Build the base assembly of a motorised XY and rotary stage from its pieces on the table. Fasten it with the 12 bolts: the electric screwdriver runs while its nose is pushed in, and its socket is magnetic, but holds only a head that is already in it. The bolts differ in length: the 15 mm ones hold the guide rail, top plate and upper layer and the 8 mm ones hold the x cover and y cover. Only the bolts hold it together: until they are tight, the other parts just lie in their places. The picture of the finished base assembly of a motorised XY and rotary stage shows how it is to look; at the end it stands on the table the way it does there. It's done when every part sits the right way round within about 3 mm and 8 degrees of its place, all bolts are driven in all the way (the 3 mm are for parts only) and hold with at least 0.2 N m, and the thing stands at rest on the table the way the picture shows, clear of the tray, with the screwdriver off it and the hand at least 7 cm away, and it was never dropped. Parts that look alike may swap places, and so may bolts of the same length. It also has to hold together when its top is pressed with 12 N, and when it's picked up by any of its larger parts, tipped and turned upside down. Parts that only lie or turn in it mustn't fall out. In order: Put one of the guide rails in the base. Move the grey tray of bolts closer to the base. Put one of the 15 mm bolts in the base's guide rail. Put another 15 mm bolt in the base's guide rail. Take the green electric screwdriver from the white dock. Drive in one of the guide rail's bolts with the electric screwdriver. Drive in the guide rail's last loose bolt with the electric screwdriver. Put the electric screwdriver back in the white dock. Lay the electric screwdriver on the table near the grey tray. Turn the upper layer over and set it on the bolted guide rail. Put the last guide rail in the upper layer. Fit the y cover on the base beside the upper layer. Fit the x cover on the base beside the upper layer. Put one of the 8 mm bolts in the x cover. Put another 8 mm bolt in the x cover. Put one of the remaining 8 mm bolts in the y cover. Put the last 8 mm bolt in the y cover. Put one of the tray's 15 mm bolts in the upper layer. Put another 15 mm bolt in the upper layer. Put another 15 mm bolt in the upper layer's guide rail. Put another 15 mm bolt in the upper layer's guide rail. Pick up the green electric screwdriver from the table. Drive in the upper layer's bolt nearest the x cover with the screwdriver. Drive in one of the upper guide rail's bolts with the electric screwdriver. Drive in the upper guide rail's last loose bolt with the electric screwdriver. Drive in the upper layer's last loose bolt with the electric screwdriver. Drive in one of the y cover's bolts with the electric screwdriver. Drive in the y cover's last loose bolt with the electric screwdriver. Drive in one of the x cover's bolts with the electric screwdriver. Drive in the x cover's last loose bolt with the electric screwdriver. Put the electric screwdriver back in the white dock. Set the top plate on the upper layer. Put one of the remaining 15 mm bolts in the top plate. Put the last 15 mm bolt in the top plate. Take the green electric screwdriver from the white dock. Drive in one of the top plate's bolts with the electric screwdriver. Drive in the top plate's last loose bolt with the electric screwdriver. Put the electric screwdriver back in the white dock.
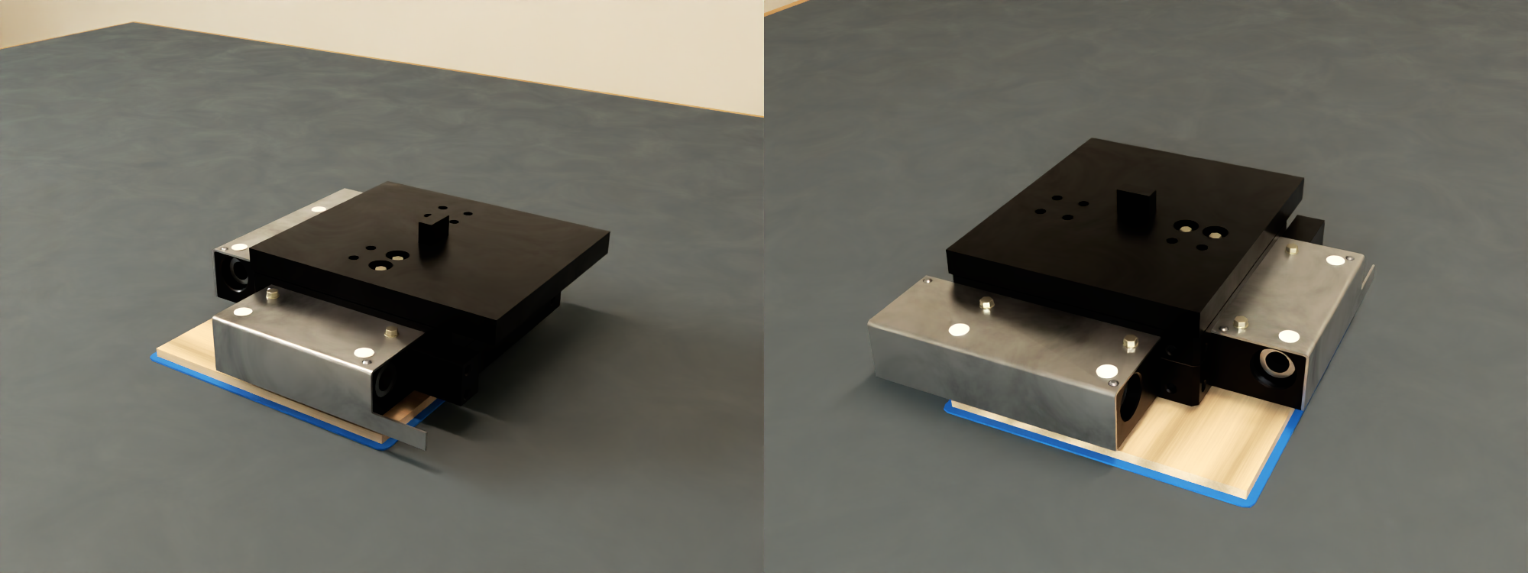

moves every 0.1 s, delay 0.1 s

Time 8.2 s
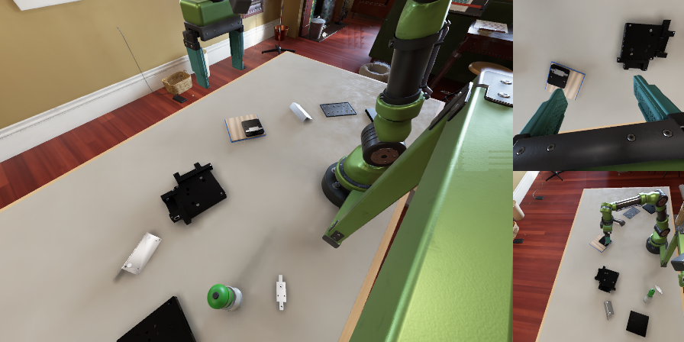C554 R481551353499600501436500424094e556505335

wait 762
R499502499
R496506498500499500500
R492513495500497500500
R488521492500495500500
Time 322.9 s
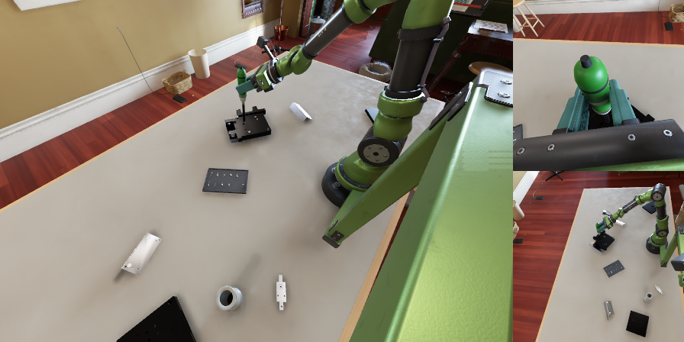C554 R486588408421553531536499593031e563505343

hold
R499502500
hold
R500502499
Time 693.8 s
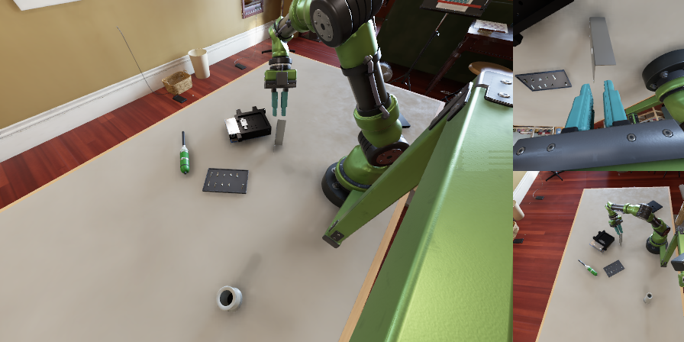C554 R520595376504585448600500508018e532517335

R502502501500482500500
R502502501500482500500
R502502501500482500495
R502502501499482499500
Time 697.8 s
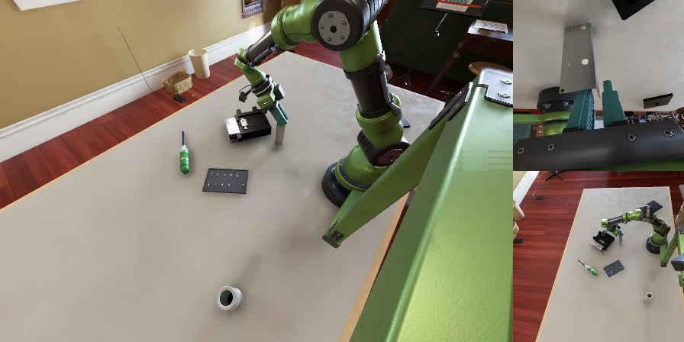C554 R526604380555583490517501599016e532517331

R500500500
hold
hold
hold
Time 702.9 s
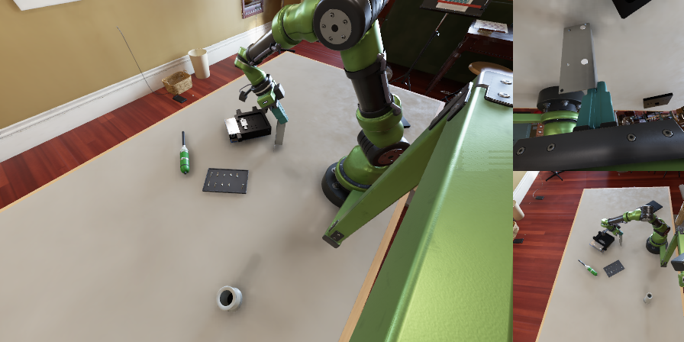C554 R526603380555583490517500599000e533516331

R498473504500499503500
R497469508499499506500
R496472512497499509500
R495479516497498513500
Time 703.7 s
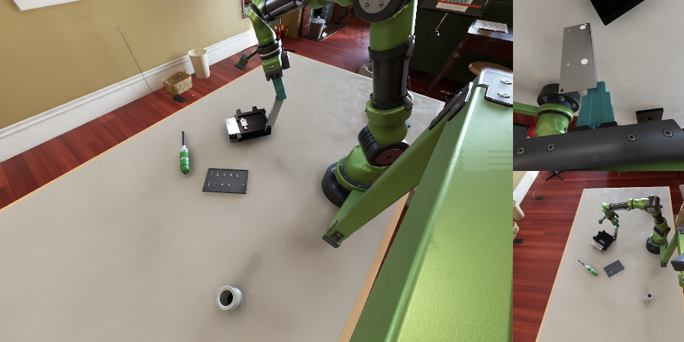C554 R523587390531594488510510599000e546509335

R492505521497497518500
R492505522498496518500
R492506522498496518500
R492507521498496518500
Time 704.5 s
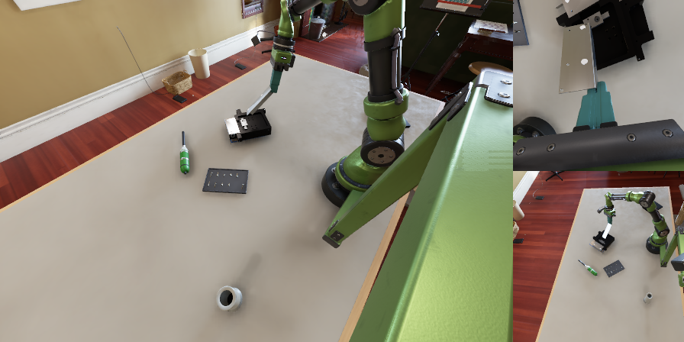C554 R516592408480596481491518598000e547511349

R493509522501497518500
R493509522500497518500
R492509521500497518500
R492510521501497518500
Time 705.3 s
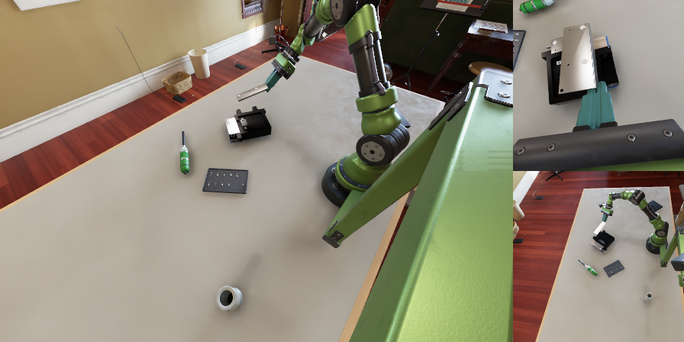C554 R509601427435573478475507596000e549522372

R495529516502499513500
R497535512501499510500
R498536507500499507500
R500534503500500503500
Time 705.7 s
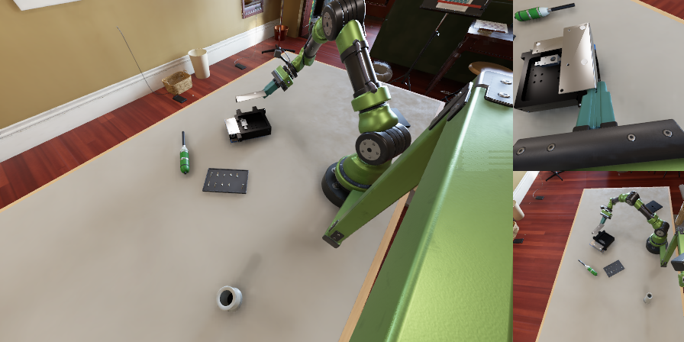C554 R507614434422558477471500596000e551534386

R500528500
R500520499
R500511499
R500506500
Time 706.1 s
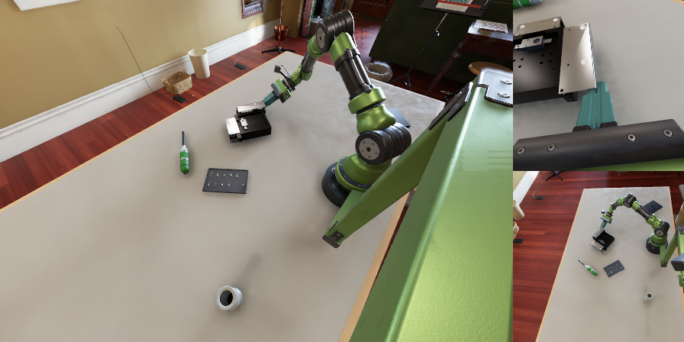C554 R507626435421556477471499596000e551542391

hold
hold
hold
hold
hold
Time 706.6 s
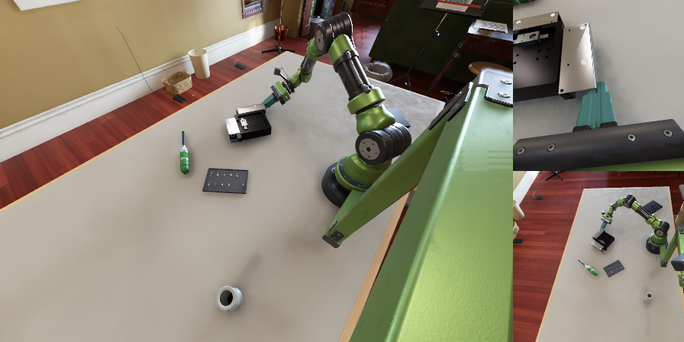C554 R507628435421556477471499596000e551543391

R500500500500500501500
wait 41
R500500499
R499500499499500500500
R498500499499501500500
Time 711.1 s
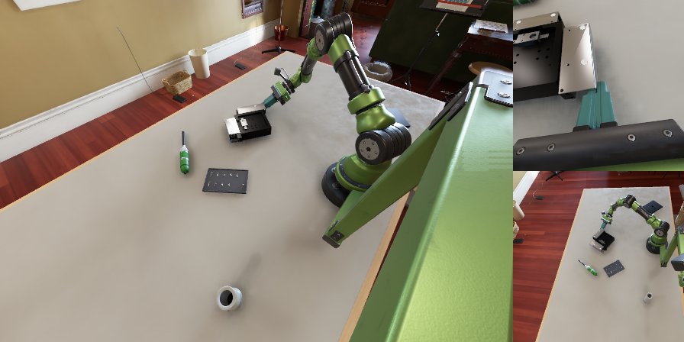C554 R507628435420556477471499596000e551543392

R499501498499501500500
R500500498
R500500498
hold
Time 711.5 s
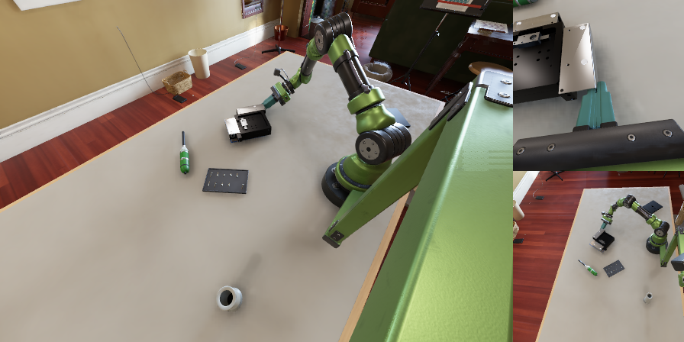C554 R506628434420556477472500596000e551542391

R500500499
hold
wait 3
Re506499502
hold
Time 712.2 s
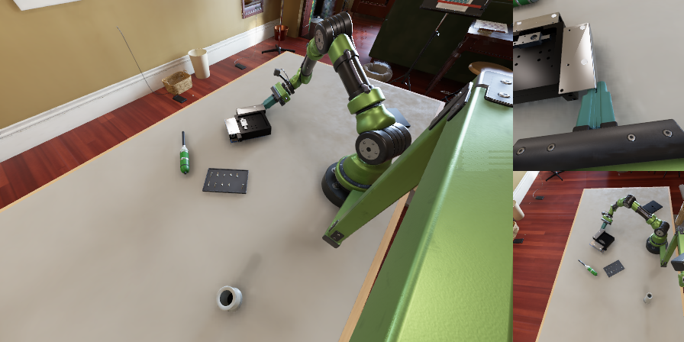C554 R506628434420556477472500596000e550542391

hold
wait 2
R500502499
R500504499
hold
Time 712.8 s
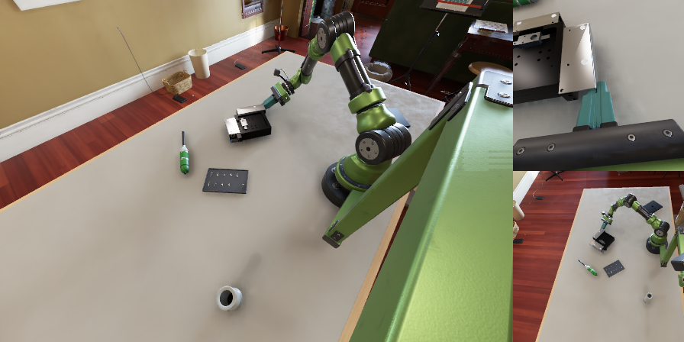C554 R506629434420556477472500596000e552542392

hold
hold
hold
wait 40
R500501500499500500514
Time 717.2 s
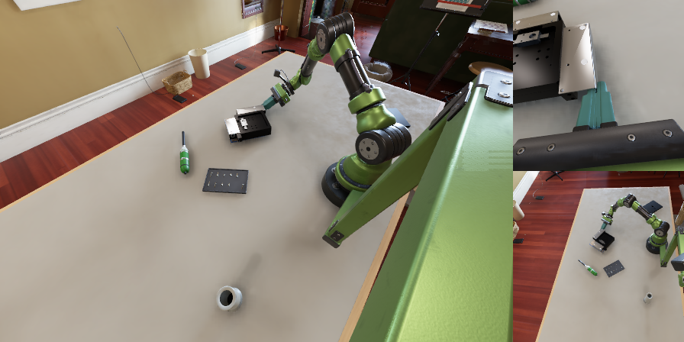C554 R506629434420556477472500596000e552542392

R500501500499500500509
hold
hold
hold
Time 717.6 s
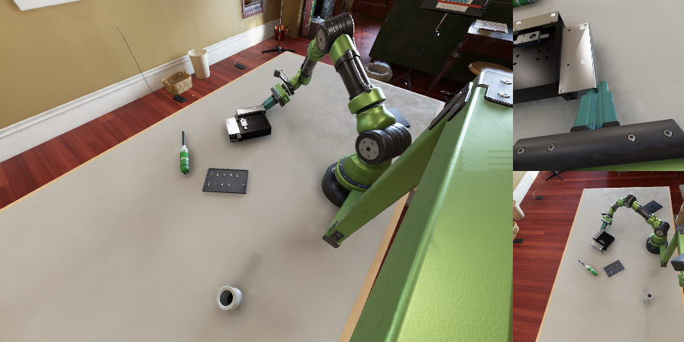C554 R506630434420555477472501596011e552543392

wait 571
R501499500
R502498500
R505497501
R509495502
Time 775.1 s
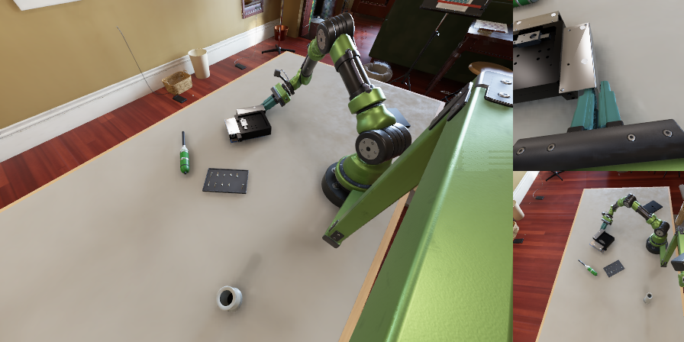C554 R507629434420555477472500596009e552543392

R512492503
R514489504
R514487503500499500500
R509483499500498500500
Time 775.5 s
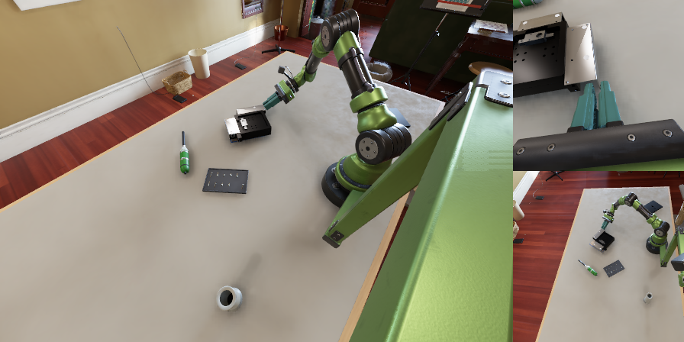C554 R512626435420555477472500596009e555541392

R503478492500496500500
R496475481500493501500
R488475472500490501500
R483479464499488501500
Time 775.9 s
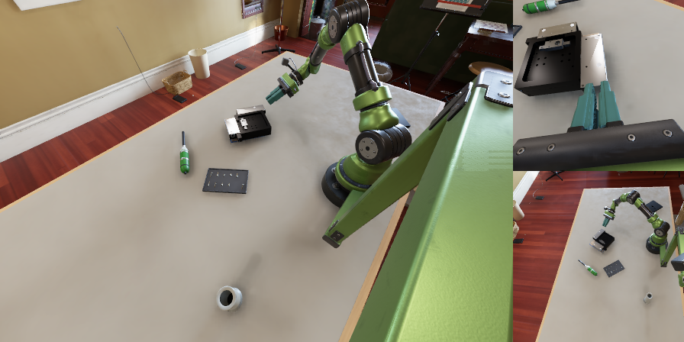C554 R513617431421555472466500594009e557534388

R480485458499486502515
R479489456499484502500
R478492454499484502500
R478496454499484501500
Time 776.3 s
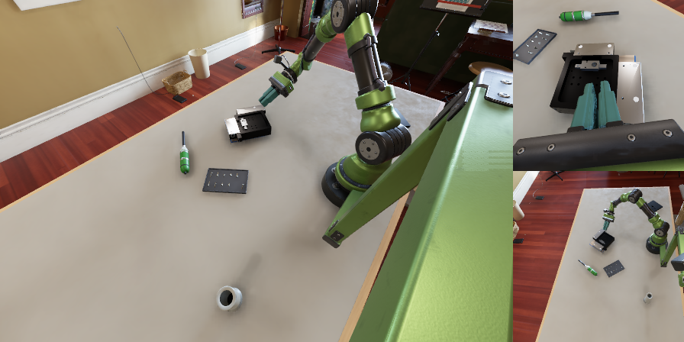C554 R505609413428553456448500585009e554527381

R478499454498484501500
R478498454498484502500
R479498454498484502500
R479500454499484501500
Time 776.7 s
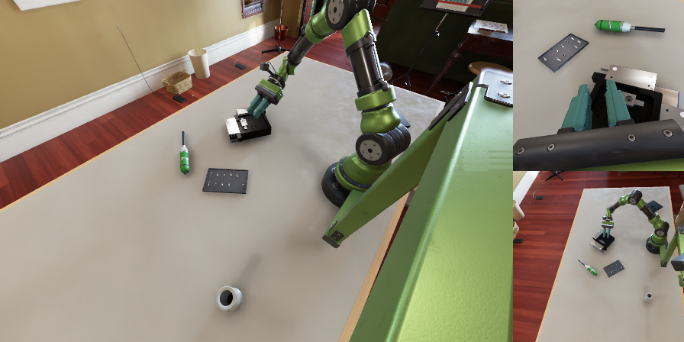C554 R495608393439551439429500570024e549525376

R479501455499484501500
R479501455498484501500
R479503455498484501500
R479504455498485501500
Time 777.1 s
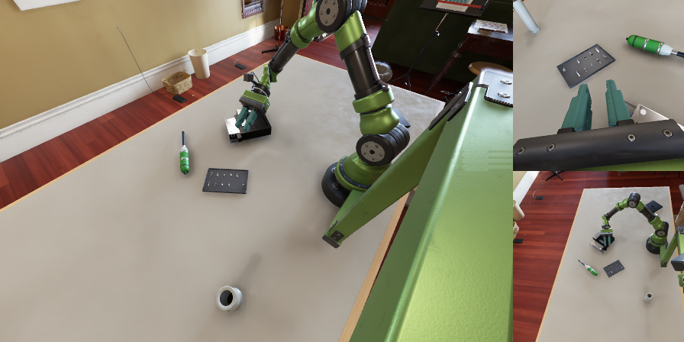C554 R486608373456548424414500550024e543525372

R481506456498485501500
R482511458498485501500
R483516461499486500500
R485522467499489500500
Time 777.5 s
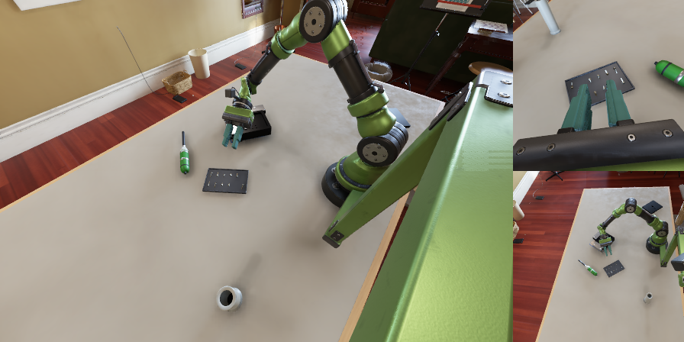C554 R477611353474545415404500529024e534529369

R488526475499492501500
R492525484499494501500
R496521491500497500500
R498514496
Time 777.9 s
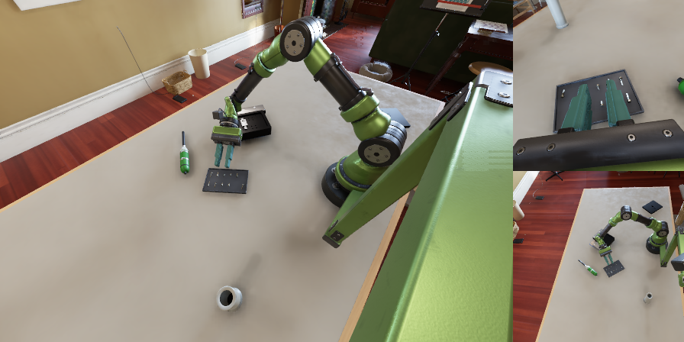C554 R472622342487544411401500515024e525539368

R499507500500500500500
hold
hold
hold
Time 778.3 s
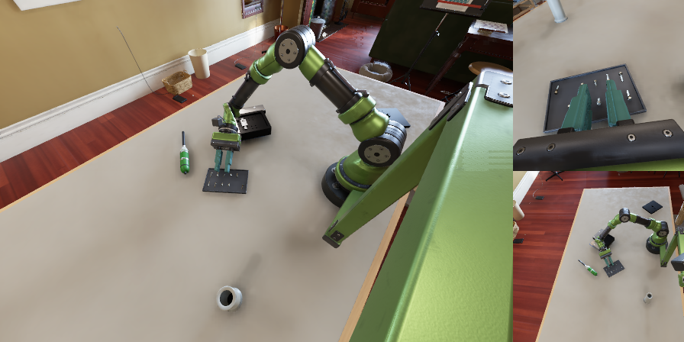C554 R471626341488544411401500514024e523542368

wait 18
R500500500500500500487
hold
R501501500
R501502499
R501503499500499500500
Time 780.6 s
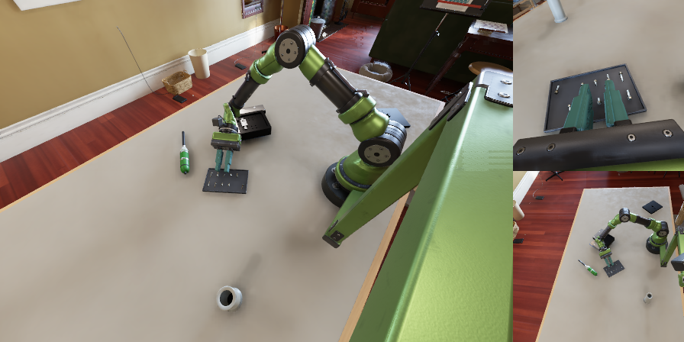C554 R471626341487544411401500514011e523542368

R501503500
R501503500
R502503500
R502503499500499500500
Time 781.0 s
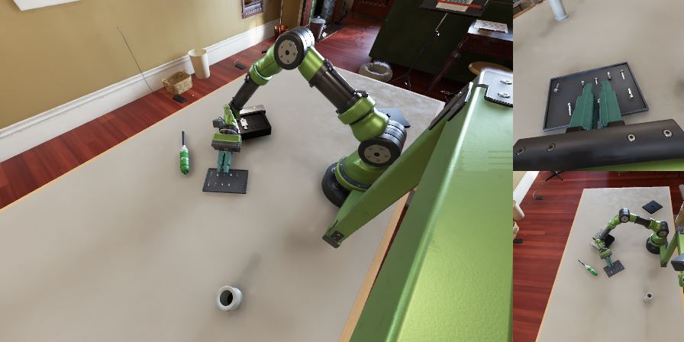C554 R472628340488544411401500513011e523542369

R501503500
R500503500
R500504500
R500504500
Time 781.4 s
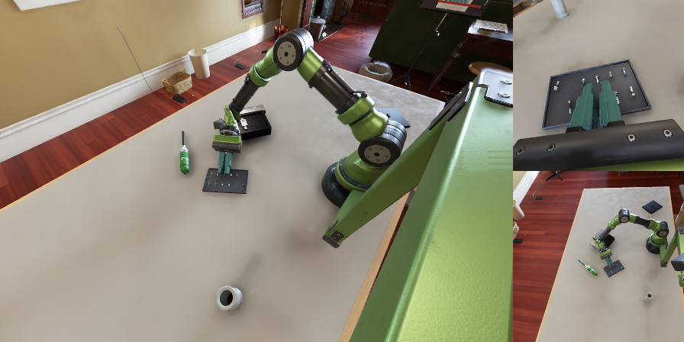C554 R472629340489544411401500512011e522543369

R500503500
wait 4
R500501500
Re503501505
hold
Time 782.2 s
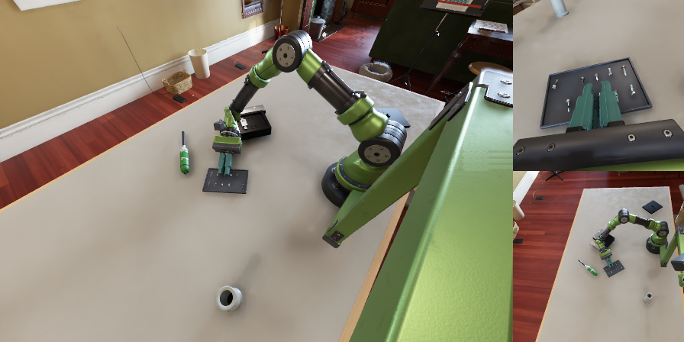C554 R472630340489544411401500512011e522544369

hold
hold
R500501500500500500489
hold
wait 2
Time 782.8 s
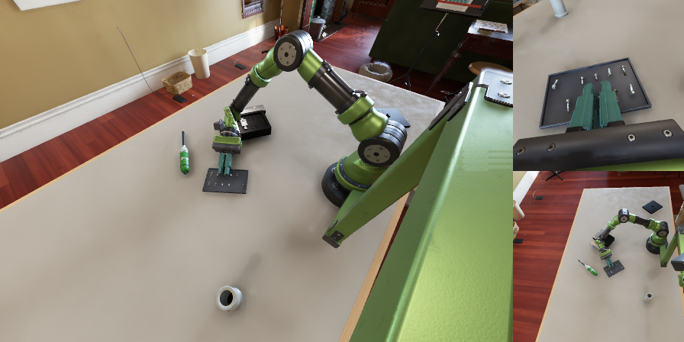C554 R472630340489544411401500512010e523544371

hold
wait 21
R501500500
R501498500
R500495501501500499500
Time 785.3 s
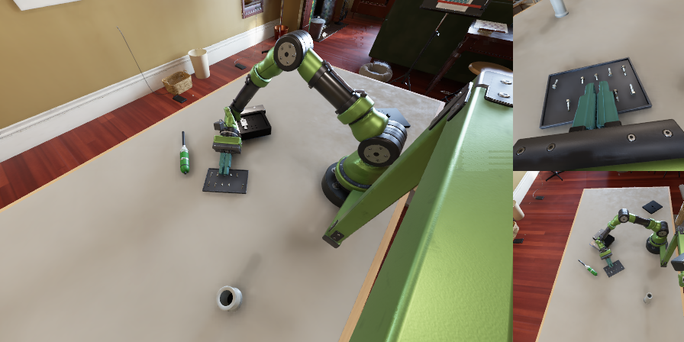C554 R472630340489544411401500512006e523544371

R500490504501501497500
R501486507502502495500
R502483512504504492500
R502482516506505488500
